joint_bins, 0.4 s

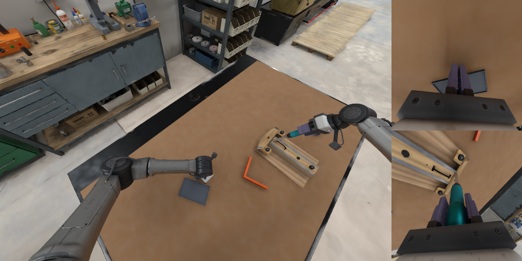R joints 66 70 -74 75 107 -72 0, 537 -513 224, 15 39 -91, -3 92 39, 34. L joints 53 13 -93 98 -128 84 39, 372 -32 38, 0 0 -100, -75 -66 0, 3. Torso joints 391. Base. Head 0 60. Camera 227 0 764, 50 0 -87, 0 -100 0

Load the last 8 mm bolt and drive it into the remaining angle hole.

128 128 128 128 128 128 128 0 115 119 147 115 117 140 207 13 128 128 128 128 128 128
